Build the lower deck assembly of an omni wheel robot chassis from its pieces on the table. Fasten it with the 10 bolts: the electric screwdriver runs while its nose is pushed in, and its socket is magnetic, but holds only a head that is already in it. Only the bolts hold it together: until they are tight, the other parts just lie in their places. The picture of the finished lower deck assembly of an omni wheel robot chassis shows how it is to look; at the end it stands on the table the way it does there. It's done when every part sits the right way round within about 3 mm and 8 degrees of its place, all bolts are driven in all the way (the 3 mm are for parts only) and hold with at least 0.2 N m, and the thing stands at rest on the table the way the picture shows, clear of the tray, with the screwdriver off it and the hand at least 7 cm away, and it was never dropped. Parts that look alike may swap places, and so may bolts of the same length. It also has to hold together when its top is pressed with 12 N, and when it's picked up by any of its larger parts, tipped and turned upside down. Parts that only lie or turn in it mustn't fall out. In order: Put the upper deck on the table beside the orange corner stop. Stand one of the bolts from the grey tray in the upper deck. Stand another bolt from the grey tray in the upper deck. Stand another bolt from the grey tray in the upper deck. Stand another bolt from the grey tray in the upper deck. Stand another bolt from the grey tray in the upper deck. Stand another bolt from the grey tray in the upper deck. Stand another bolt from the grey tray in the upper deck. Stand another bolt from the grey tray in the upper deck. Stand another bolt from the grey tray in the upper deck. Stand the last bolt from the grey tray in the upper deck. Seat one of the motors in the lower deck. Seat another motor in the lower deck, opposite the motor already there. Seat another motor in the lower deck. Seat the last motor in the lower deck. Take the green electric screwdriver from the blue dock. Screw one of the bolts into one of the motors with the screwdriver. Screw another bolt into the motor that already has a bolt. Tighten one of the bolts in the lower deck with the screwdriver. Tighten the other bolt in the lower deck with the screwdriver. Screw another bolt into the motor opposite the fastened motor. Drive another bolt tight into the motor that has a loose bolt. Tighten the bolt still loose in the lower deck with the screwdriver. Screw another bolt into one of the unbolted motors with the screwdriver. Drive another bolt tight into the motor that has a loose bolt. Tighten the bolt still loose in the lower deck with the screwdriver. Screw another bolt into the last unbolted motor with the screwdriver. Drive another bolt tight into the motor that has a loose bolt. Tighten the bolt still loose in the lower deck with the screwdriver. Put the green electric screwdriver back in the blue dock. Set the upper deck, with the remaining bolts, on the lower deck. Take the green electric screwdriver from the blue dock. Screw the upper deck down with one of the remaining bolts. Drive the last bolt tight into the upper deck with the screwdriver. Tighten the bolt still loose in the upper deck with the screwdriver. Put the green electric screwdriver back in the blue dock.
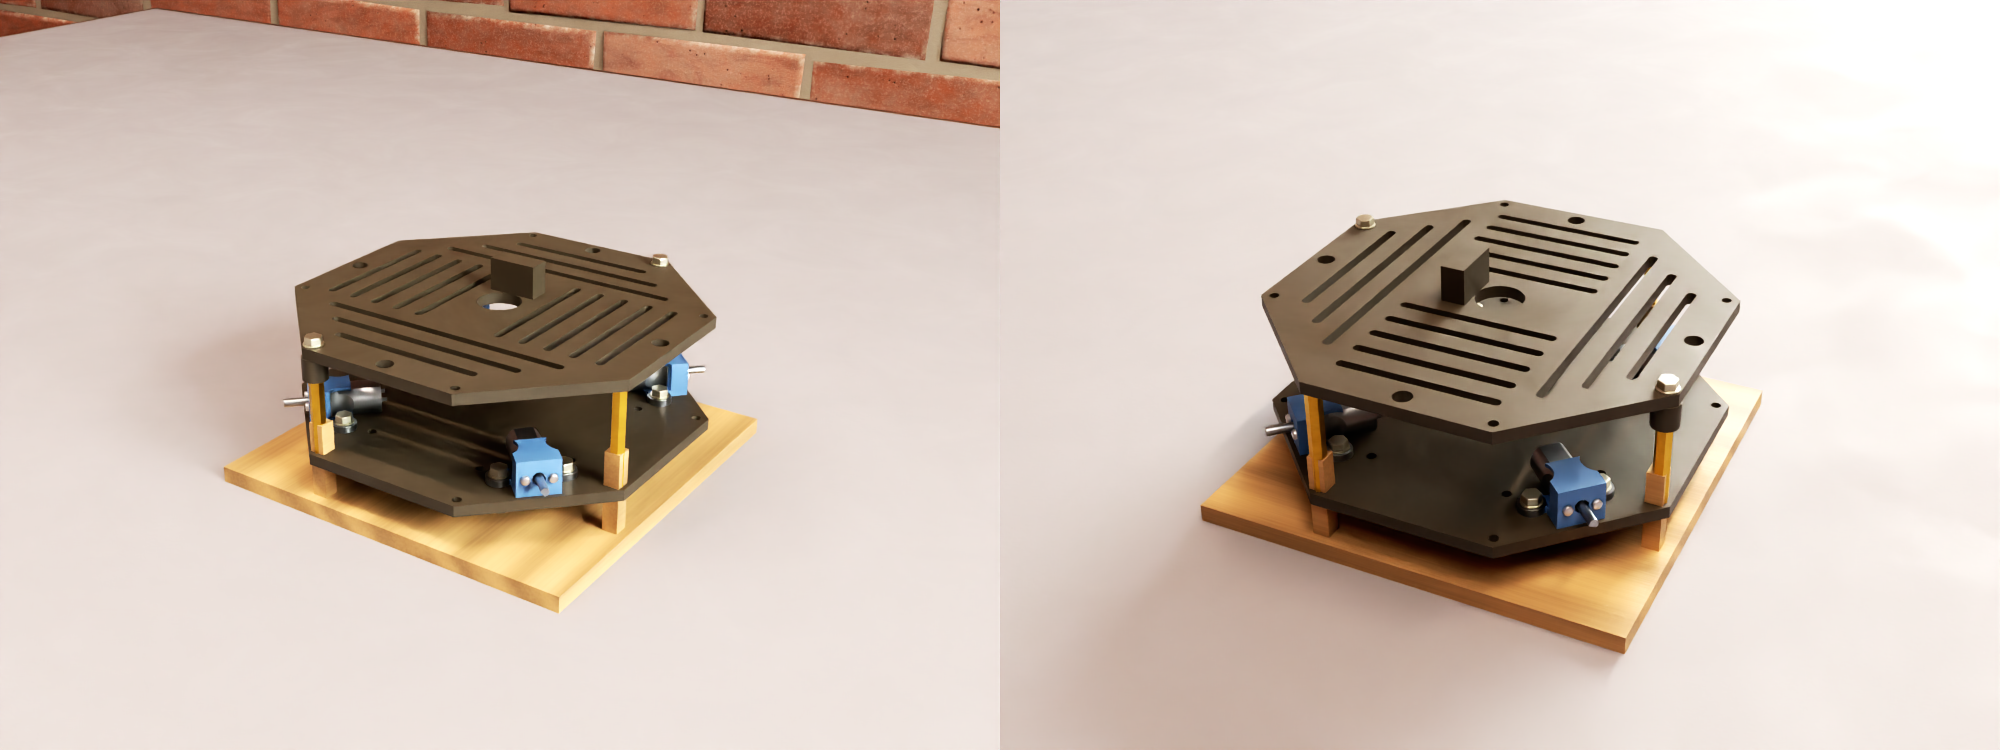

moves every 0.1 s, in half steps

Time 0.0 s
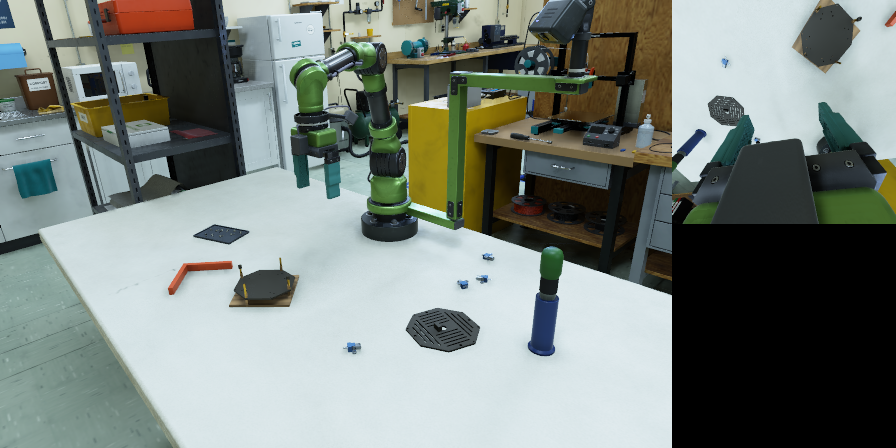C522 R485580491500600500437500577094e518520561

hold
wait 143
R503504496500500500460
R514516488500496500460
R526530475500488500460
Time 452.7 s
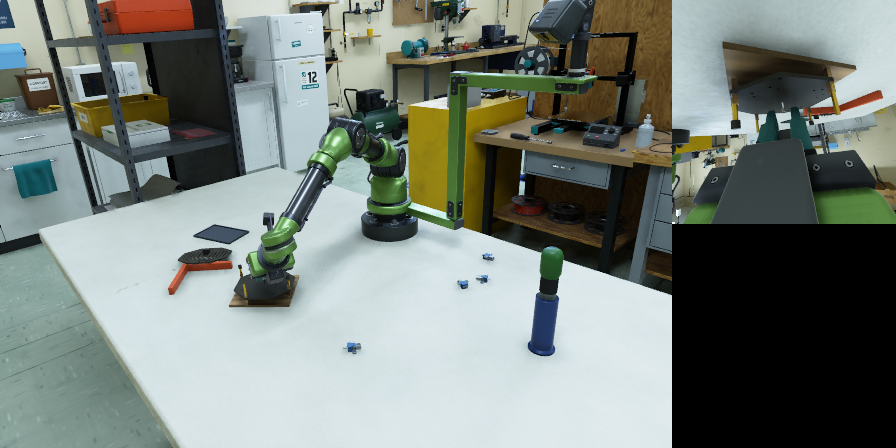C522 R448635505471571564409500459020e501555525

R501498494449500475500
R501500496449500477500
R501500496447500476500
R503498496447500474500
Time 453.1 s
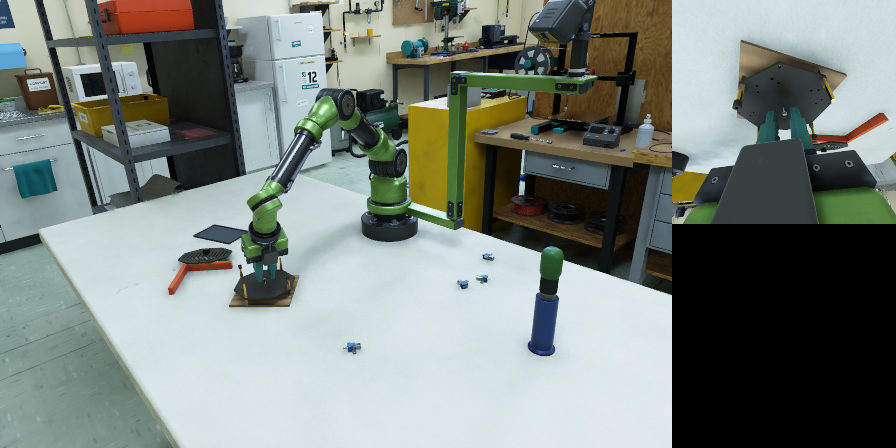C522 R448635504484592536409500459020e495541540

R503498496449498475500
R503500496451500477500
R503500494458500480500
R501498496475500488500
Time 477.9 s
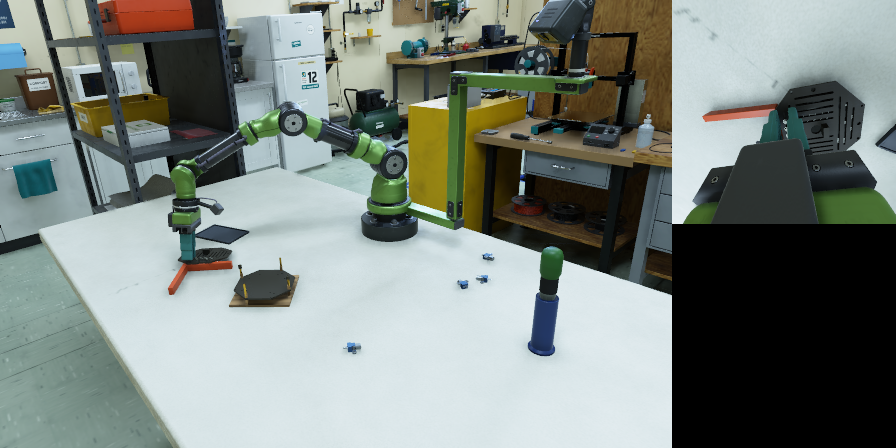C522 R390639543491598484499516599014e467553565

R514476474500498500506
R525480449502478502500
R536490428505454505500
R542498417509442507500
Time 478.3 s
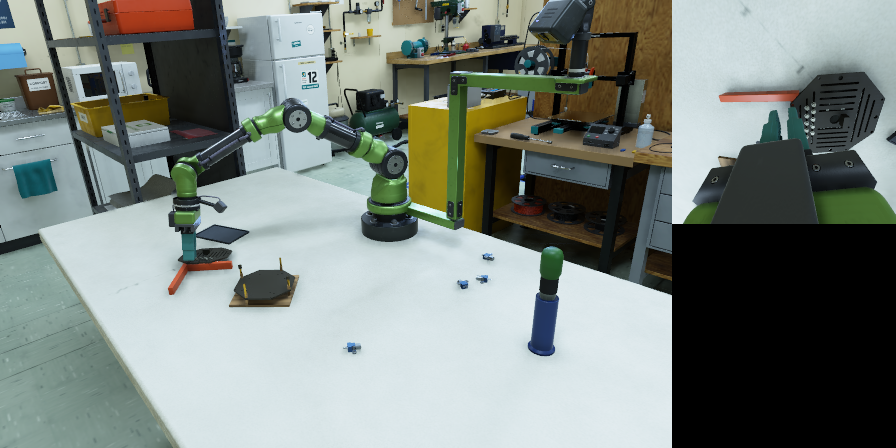C522 R395635533492598485483514598014e470551561

R542500415509440507500
R544498415507438507500
R546496418507438505500
R548498420507440505500
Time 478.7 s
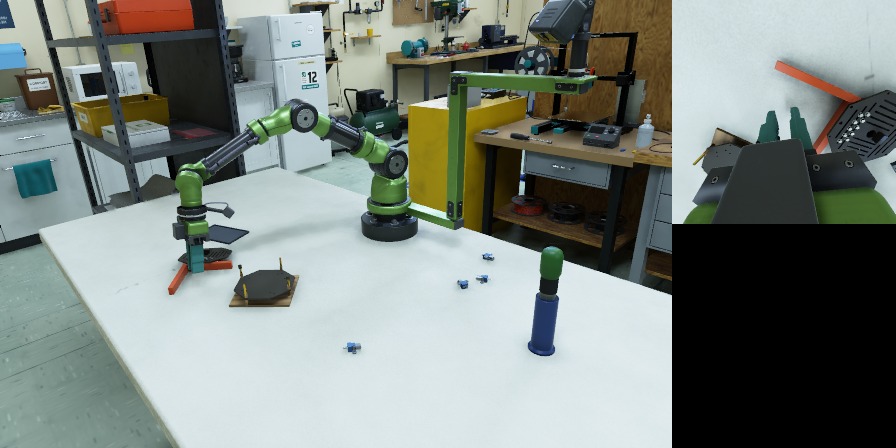C522 R404635515493599487440506580020e474550554

R550500420507440505500
R553498423507438505500
R555496427505438505500
R558494429505440505500
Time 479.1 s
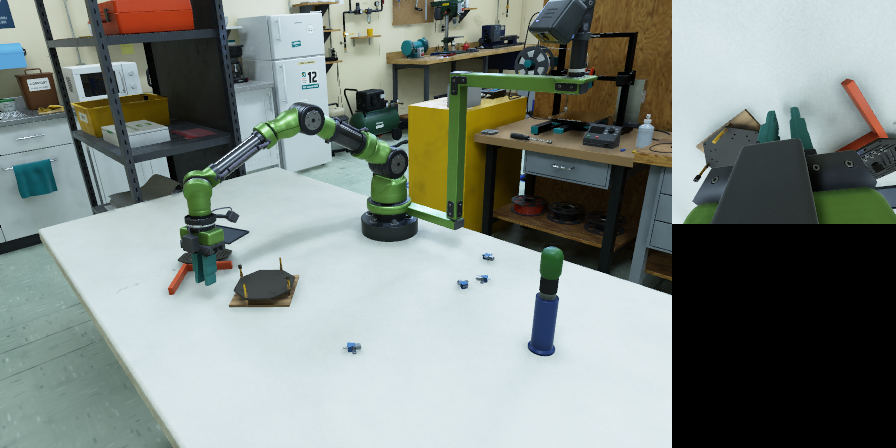C522 R414635500494599490414500550020e477551547

R564496432505440505500
R568498433505440505500
R569500437506440503500
R571498437506438503500
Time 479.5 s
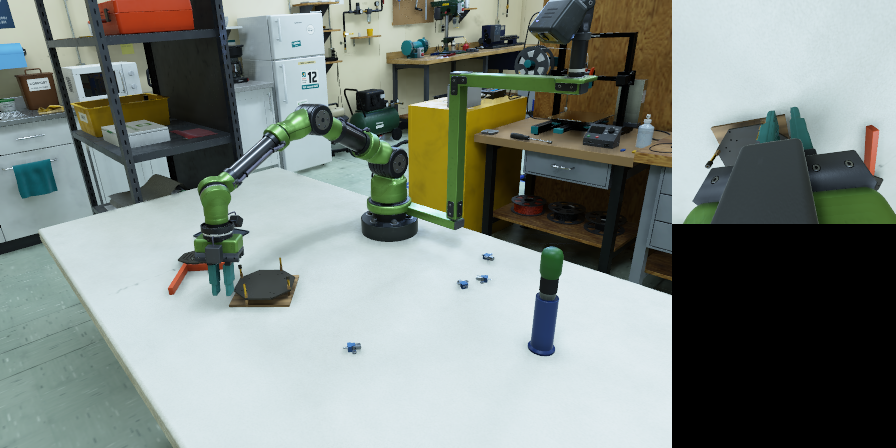C522 R430634483495600492400495501020e482551542

R573496440506438503500
R575494442506440503500
R577494444506440503500
R578494446504438501500
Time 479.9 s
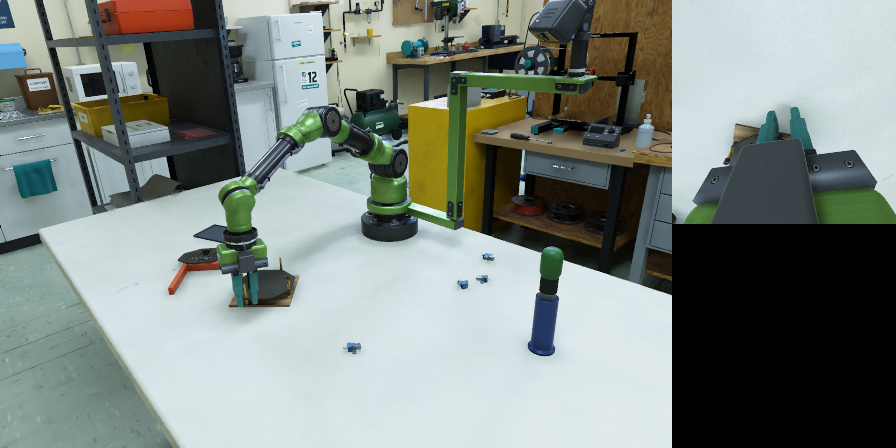C522 R446633470496600494410494456020e488552536

R580496451504438501500
R581498453504440501500
R585498455504440501500
R584500459504438501500
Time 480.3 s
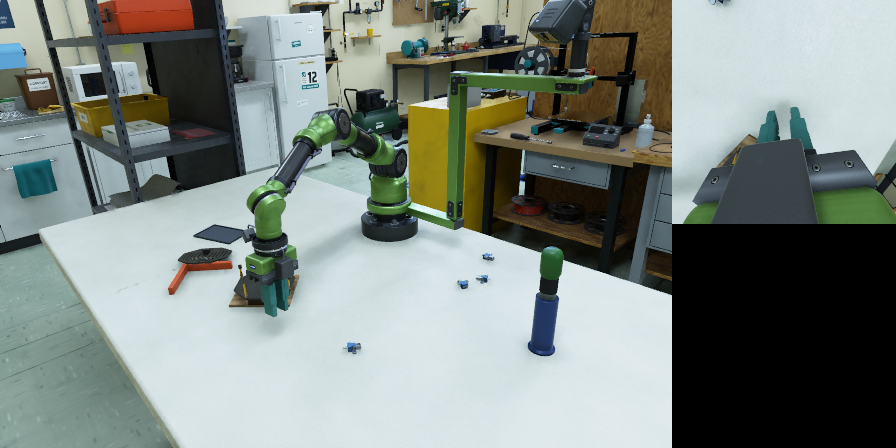C522 R463632460498600496439496421020e494553531

R584500461504438501500
R584498465504440501500
R587494470504440499500
R589496472502440498500
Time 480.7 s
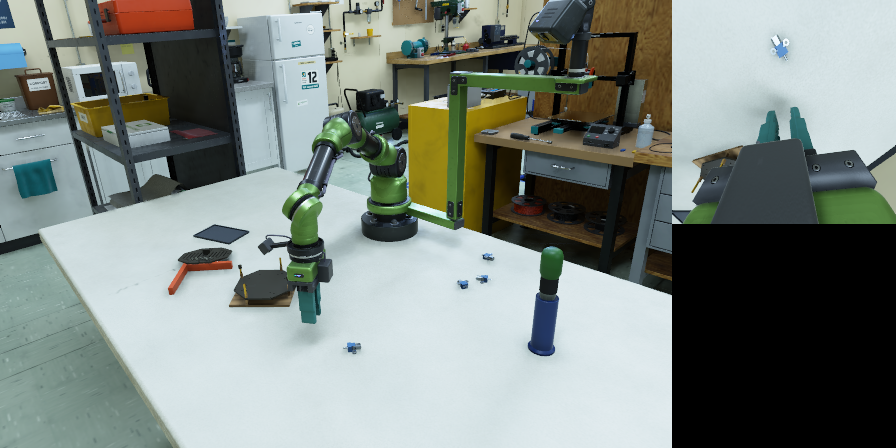C522 R482632452499600499481499402020e500555526

R590498474502444498500
R584502477502464500500
R573506480500486500500
R553514485
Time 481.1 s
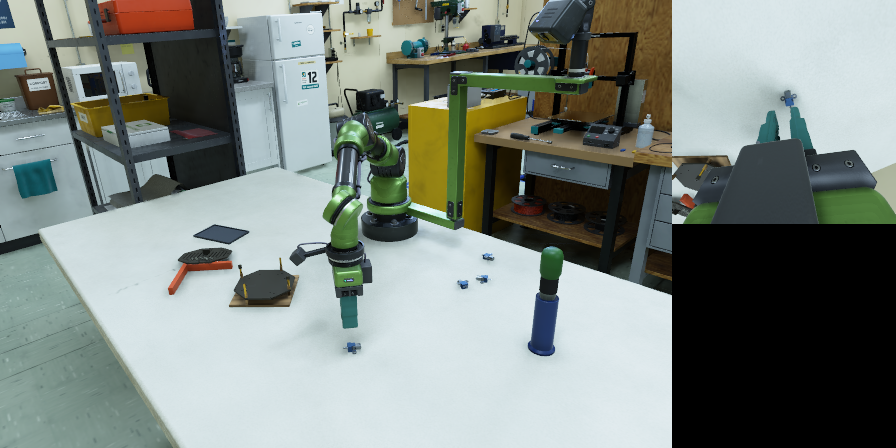C522 R499632447500600500509500400020e508556522

R532520490
R513516496
hold
hold
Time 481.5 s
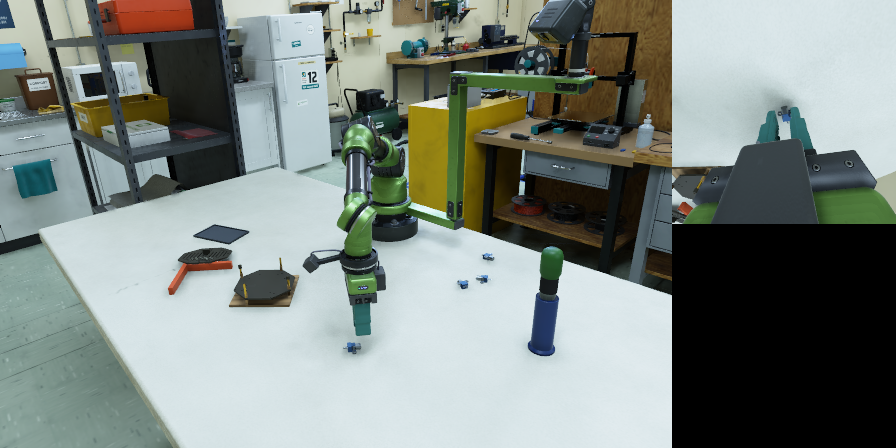C522 R504635445500600500509500400020e509558520

hold
R500500500
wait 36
R500508500
R500524502500498500500
R500534502
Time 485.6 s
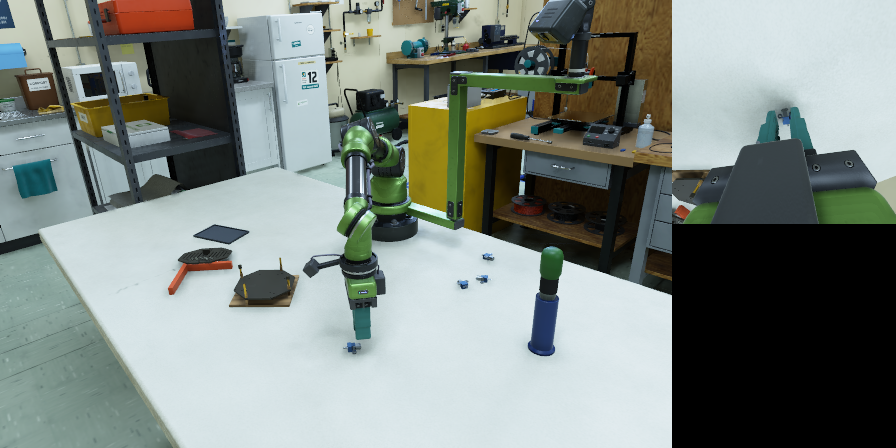C522 R503638446500600500510500400020e509558520

R500534500500498500500
R502526500
R502512500500498500500
hold
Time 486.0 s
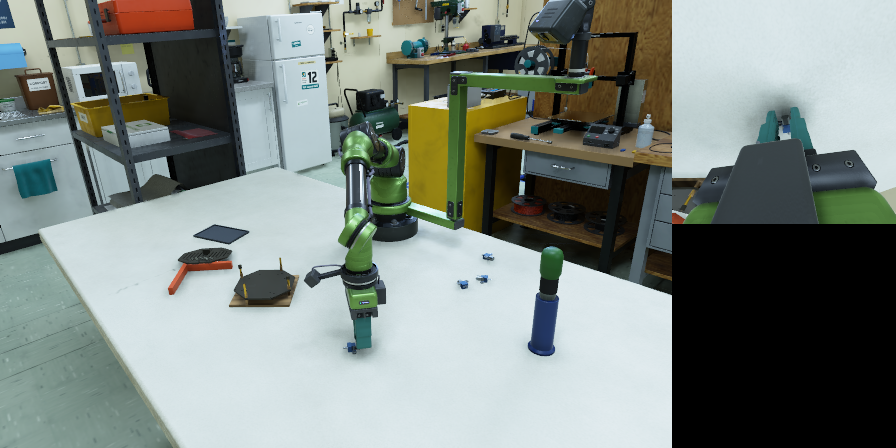C522 R504643446500600500511500401020e509561519

R500500500
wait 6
R500508500
R502516500
R502518500
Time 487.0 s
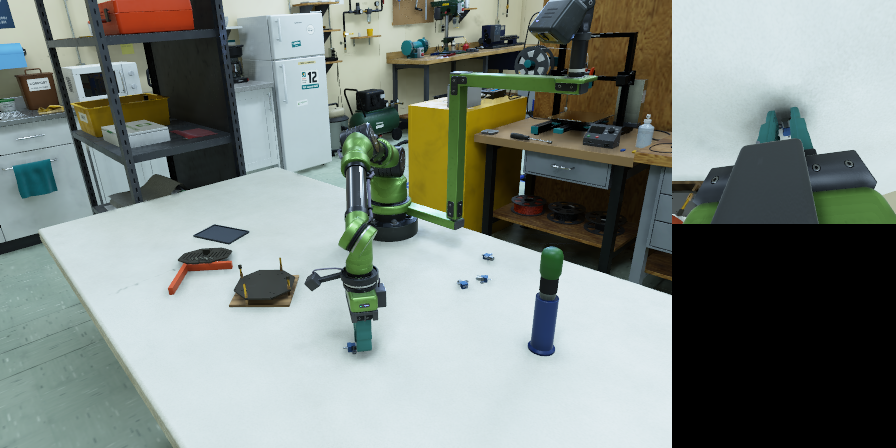C522 R504645446500600500511500401020e508561519

R502510500
hold
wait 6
R500500500500500500480
hold
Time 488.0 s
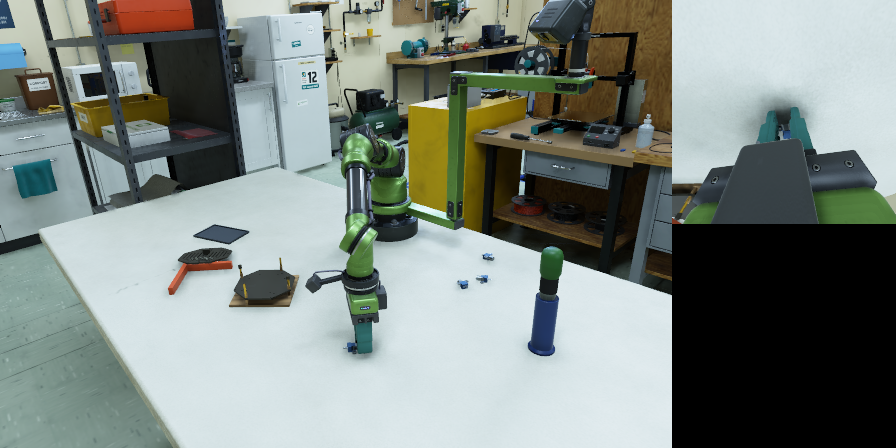C522 R504645446500600500511500401020e508562519

hold
hold
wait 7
R498498500
R489484505500504500500
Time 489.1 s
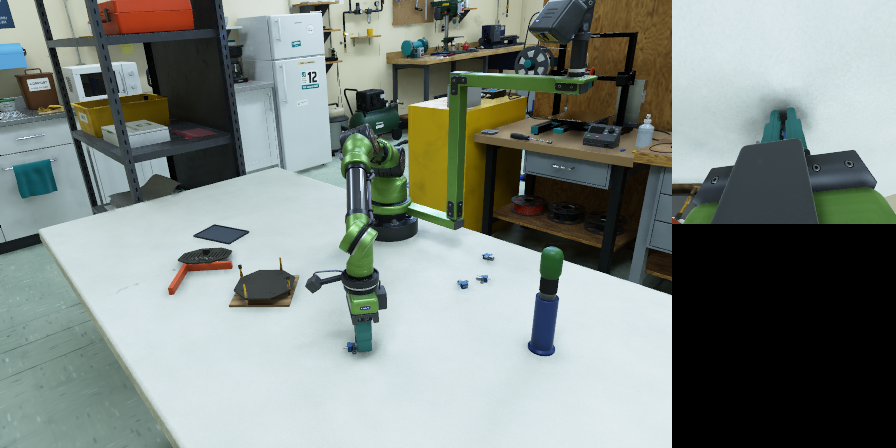C522 R504645446500600500511500401011e508562519

R476468513500508500500
R449470529500516500500
R425482544500526500500
R412490552502532500500
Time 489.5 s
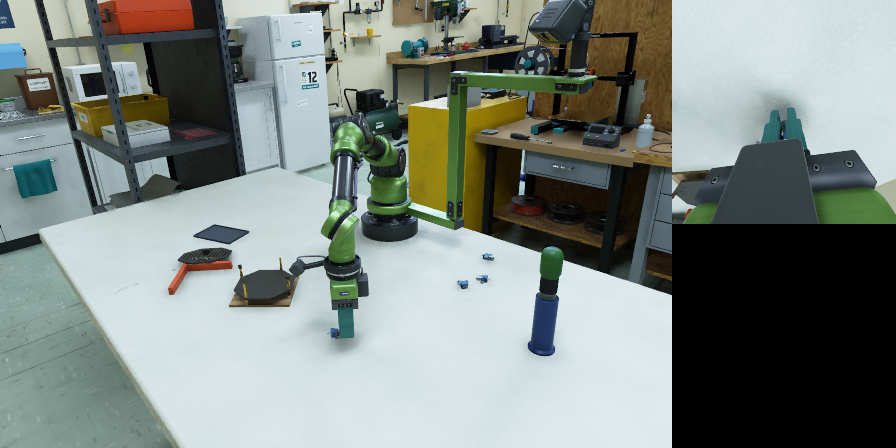C522 R494640452500600499499499400011e504555524

R411490558502534500500
R414490563500534500500
R418490565500534500500
R422492568500534500500
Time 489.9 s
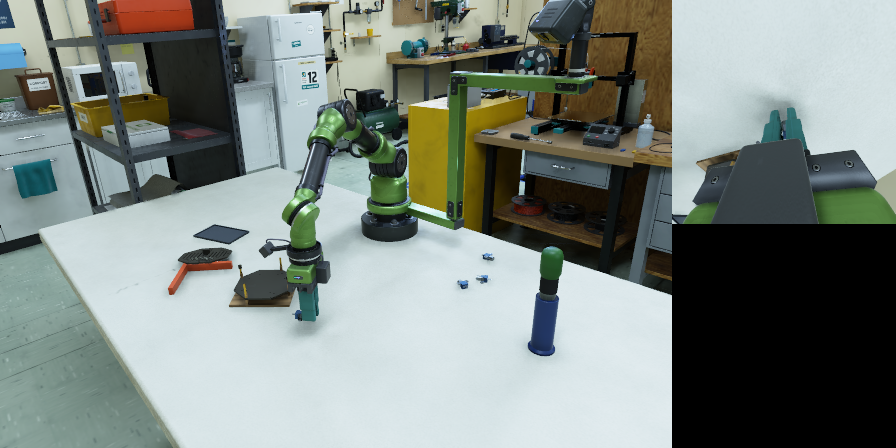C522 R475638465500600500473500404011e496548533

R425492570500534500500
R429490575502532500500
R431488577502532500500
R434490582500534500500
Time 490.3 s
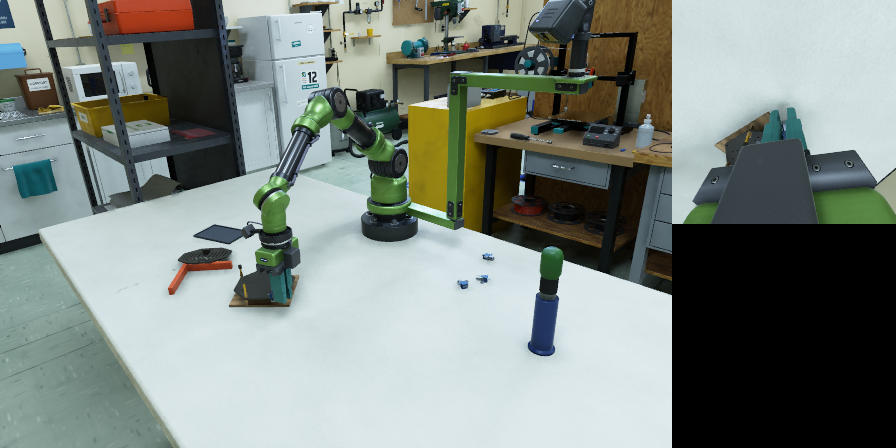C522 R462636479500600500453500412011e491542543

R438492584500534500500
R443492587500534500500
R449490590500532500500
R456492585502526500500
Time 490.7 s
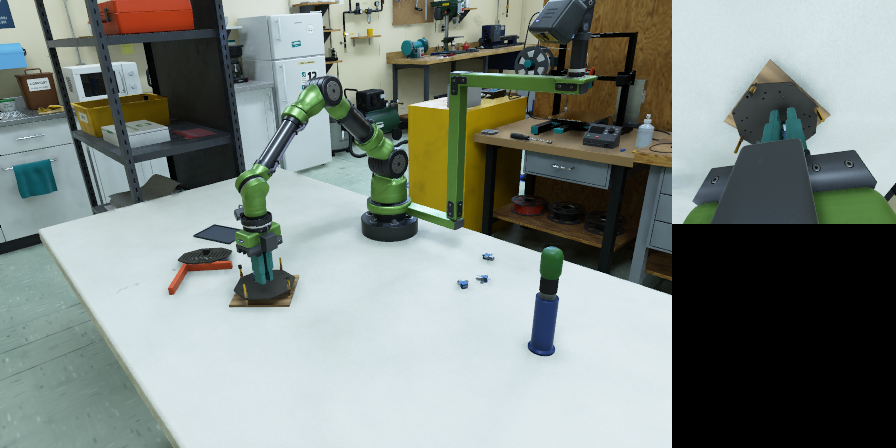C522 R448634500500600499430499428011e489536553

R463498574502520498500
R475512551
R484524526500502500500
R494520511
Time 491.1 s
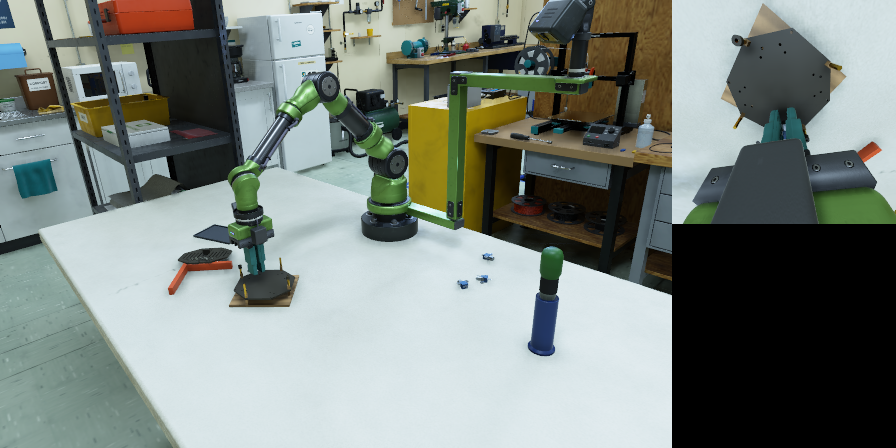C522 R442636512500600500424500435011e487535558

R497508504
hold
hold
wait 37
R500502500500502500500
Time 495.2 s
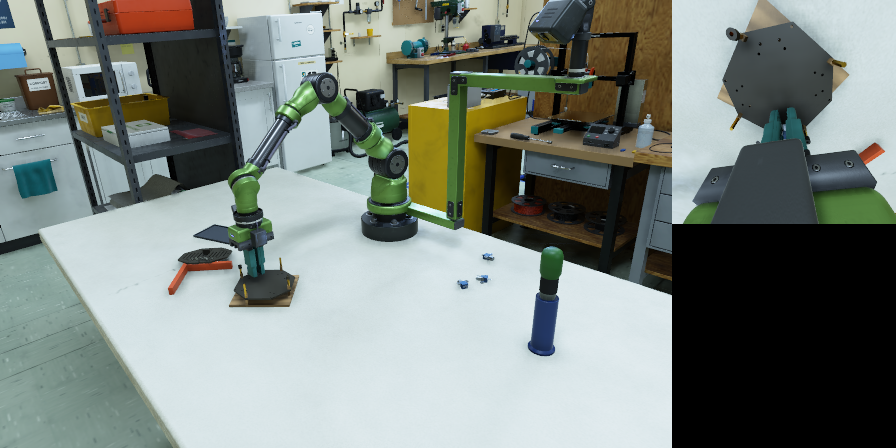C522 R442637512500600500424500435011e486535558

R500510502
R498516502502502502500
R498512502
R500506502502502500500
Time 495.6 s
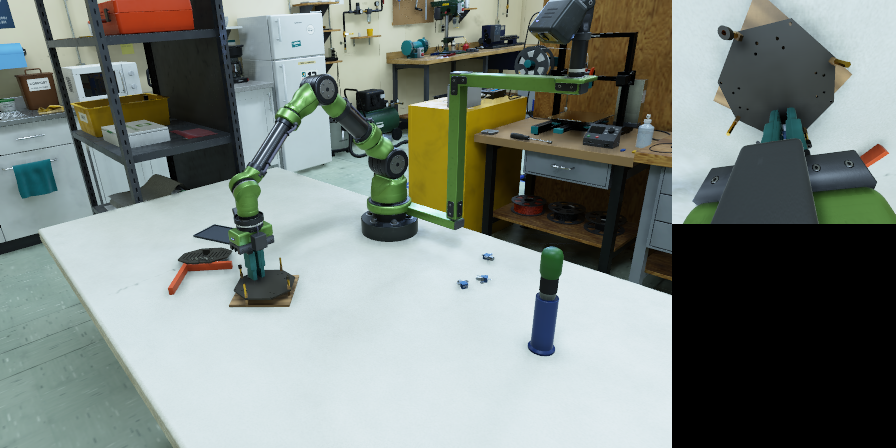C522 R442639512499600501423500436011e486536557

hold
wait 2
R500500500500500500514
R500500500500500500509
hold
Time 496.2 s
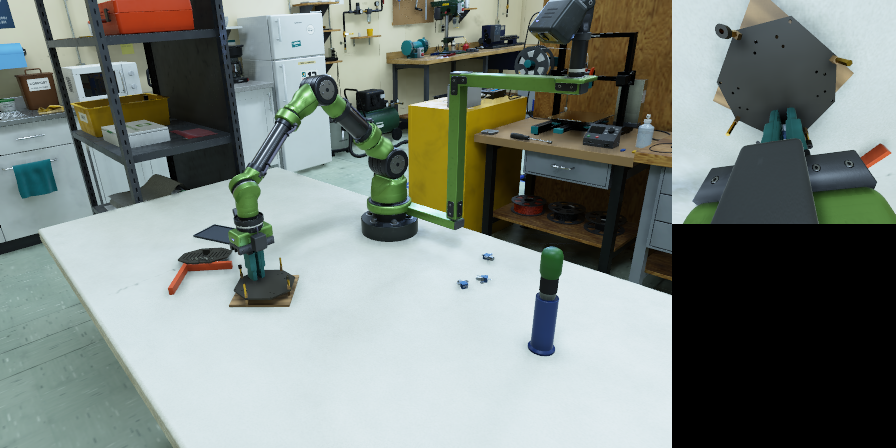C522 R442640513499600501423500437011e486536557

hold
hold
hold
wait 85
R500490498
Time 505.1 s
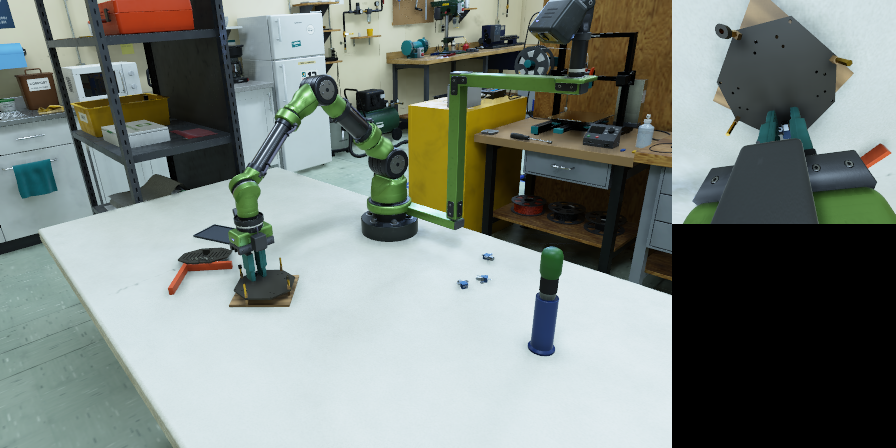C522 R442640513499600501423500437020e486536557

R503468496
R511448491500510500536
R527440480500534502500
R543446468502554502500
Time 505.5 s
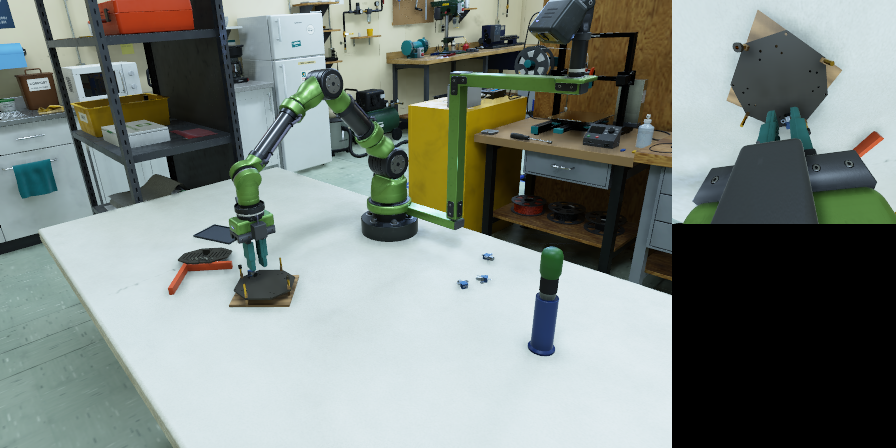C522 R444630510499600501416500446020e491532558

R556466457504562503500
R565484453504564503500
R573496452501562504500
R575500454501562504500
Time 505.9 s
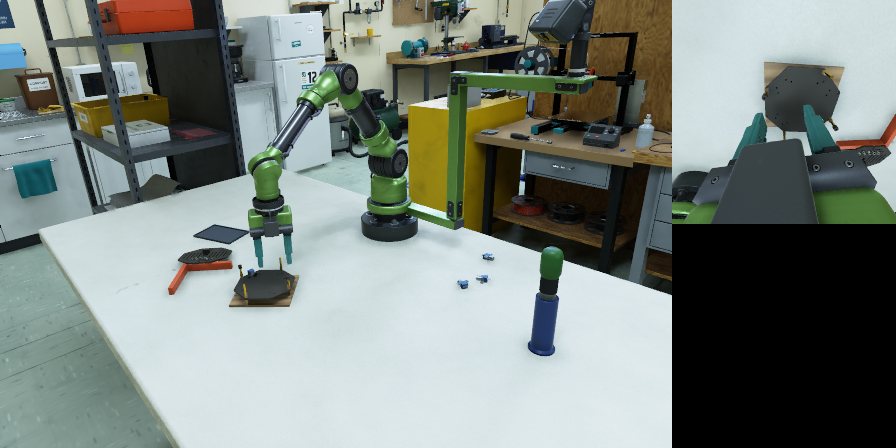C522 R458625500498600504401498489056e500529552

R575500456501564504500
R576500460501564504500
R578500462501564506500
R580500465501564506500
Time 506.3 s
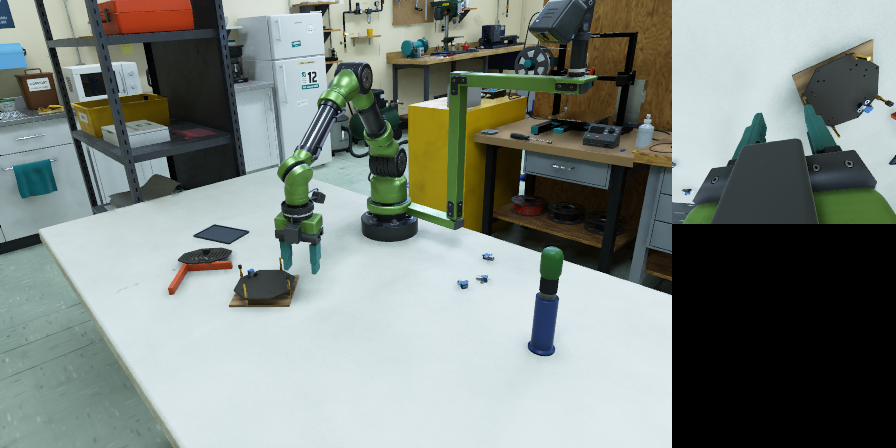C522 R474625491496600506407494536056e509529547

R585500468499562506500
R587502470499562506500
R585502474501564506500
R584500477501564506500
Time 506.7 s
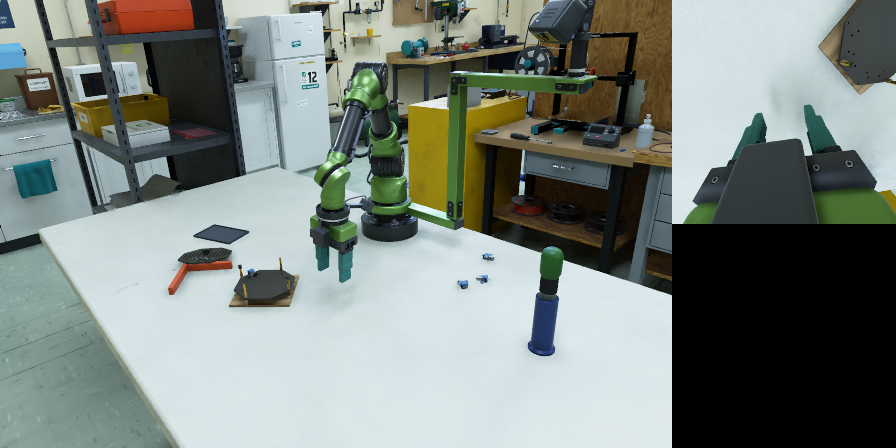C522 R493626484495599509433490574056e518529542

R587500482499562508500
R591500487499562508500
R592500491499562508500
R592500495499564510500e539502497
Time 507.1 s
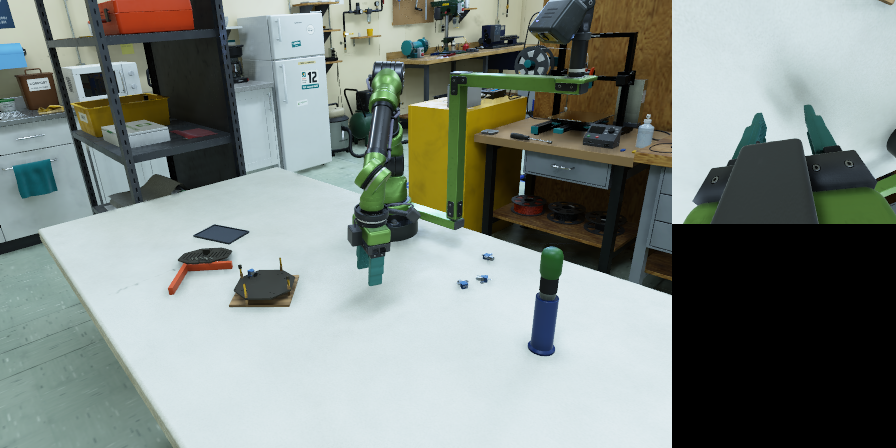C522 R512626481494599511474487596056e529530540

R591500499499564510500e524500501
R591500503499562510500e514500502
R590500507497562510500e510500501
R589500511497562510500e510502499
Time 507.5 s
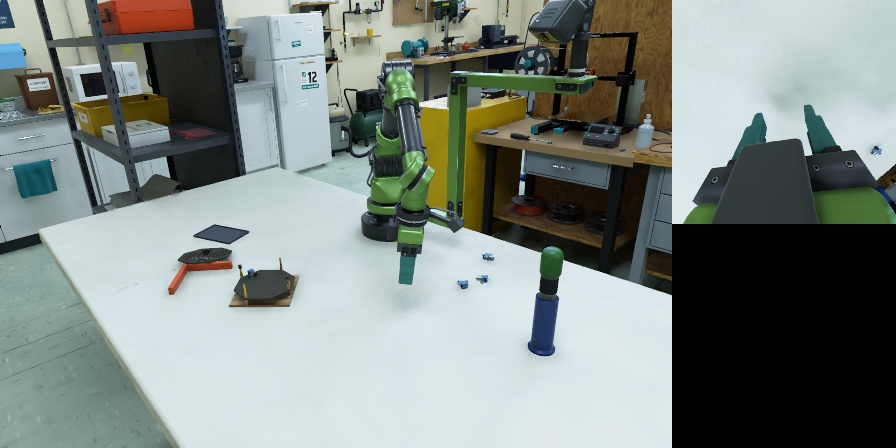C522 R532626481492599514521488597056e533530540

R587498512499564510500e508502497
R587498516499564510500e509504495
R584498520496562512500e509504495
R585500524496562512500e509504495
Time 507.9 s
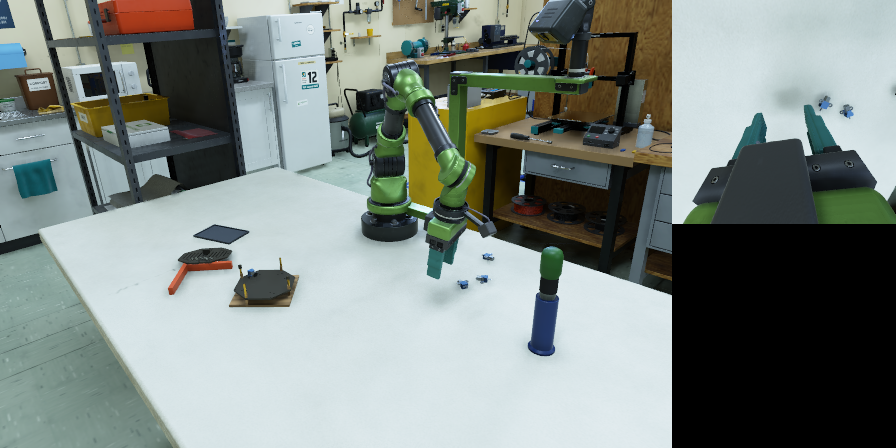C522 R550625484491598516563493577056e535531540

R583502528496562512500e509508491
R577512529499554510500e508512487
R563528525499532506500
R546542519e513518482
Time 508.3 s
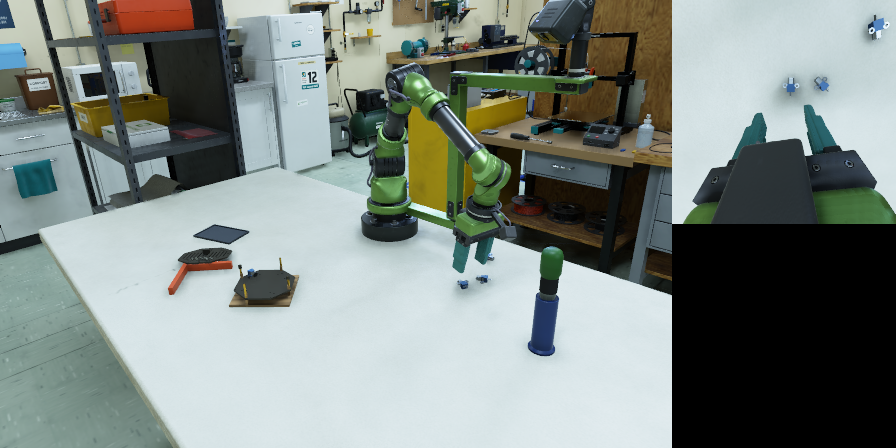C522 R567628490490598518587500550056e538533537

R525546512
R508538503
hold
R500504500
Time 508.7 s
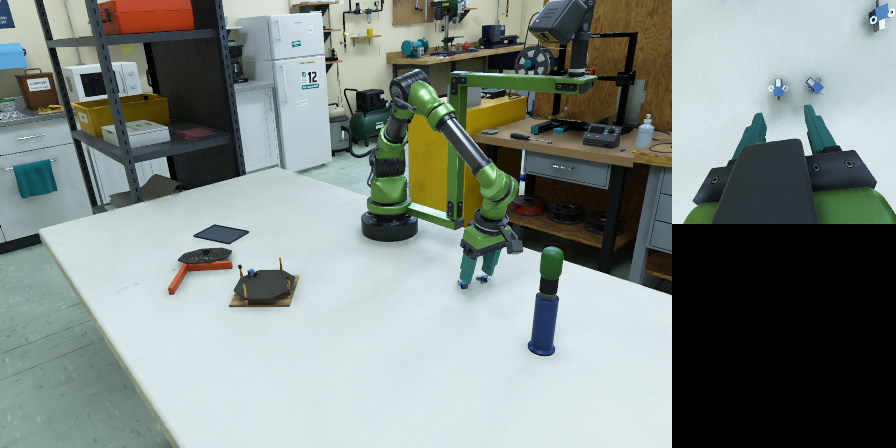C522 R570636491490598519587500549056e539536534

hold
hold
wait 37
R498500500500496500500
R495498505501476494500
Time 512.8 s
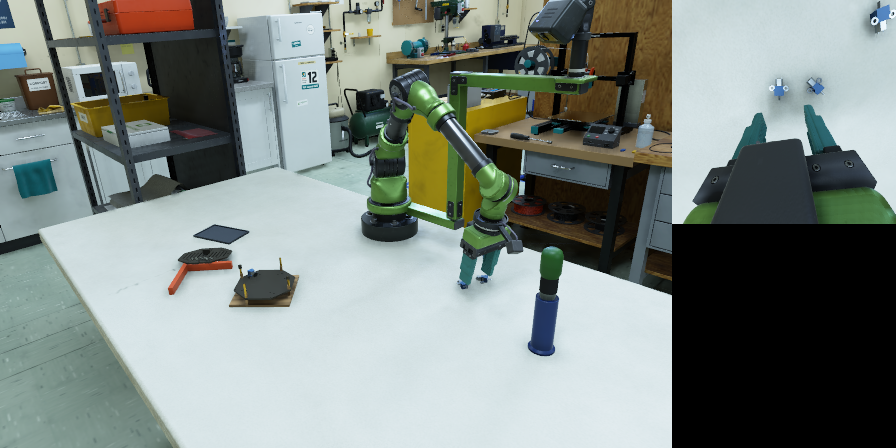C522 R570635491490598518585499552056e539536534

R493496509503456490500
R492496511504446488500
R494496511504440486500
R495498509504438486500
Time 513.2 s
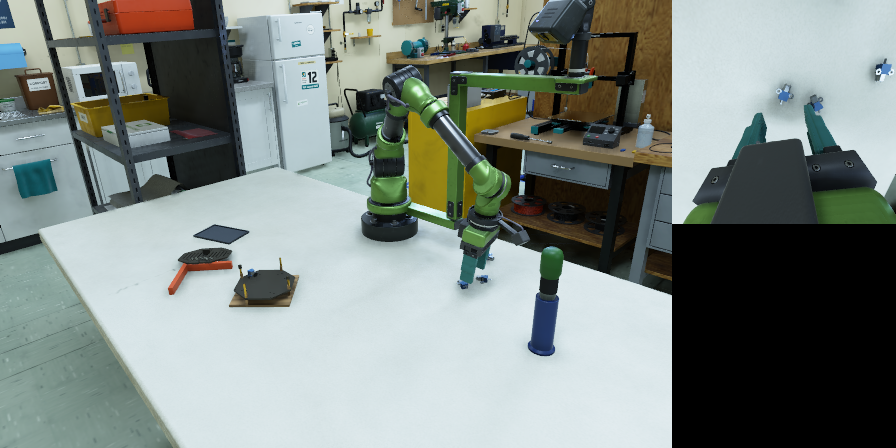C522 R568635494492598517556491582056e535534535

R495498509504438486500e473496502
R495496509504438486500
R493496507502438486500
R495496509502438486500
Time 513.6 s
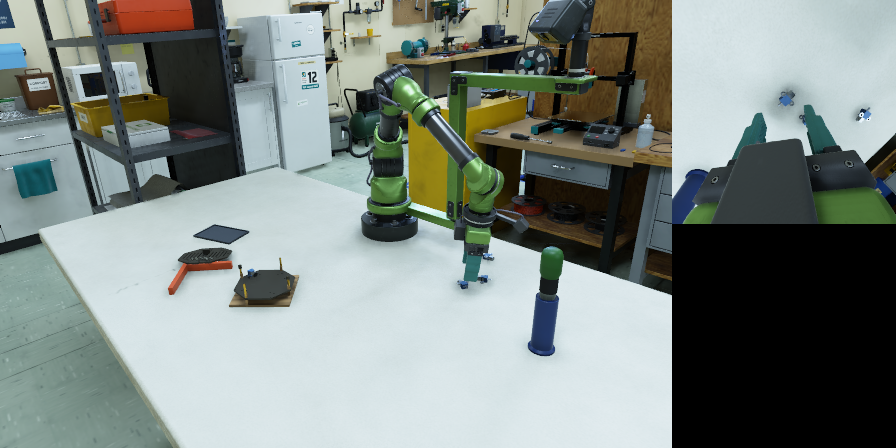C522 R567634495494599515518486597056e530533536

R495496509502438488500
R495496509502438488500
R493496509502438488500
R495496509502438488500e473500502
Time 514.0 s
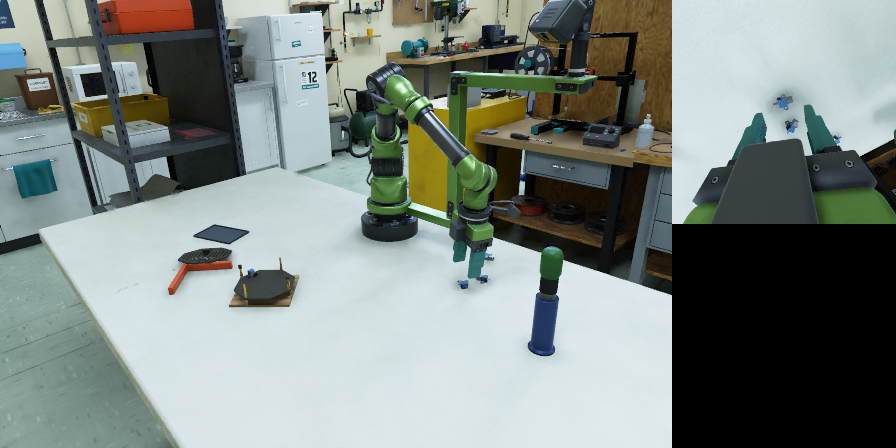C522 R566633498497599514465486593056e526532538

R497496510500438488500
R495498509500438488500
R493496507500436488500
R495496507499436490500
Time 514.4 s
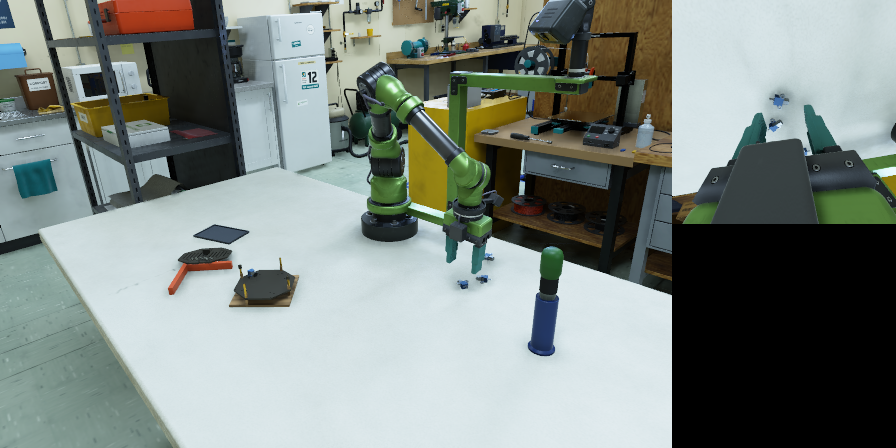C522 R565632499499599512426491566056e521532539

R495496509499438490500
R494498511499438490500
R495500509497438490500e471504502
R495500509497438490500
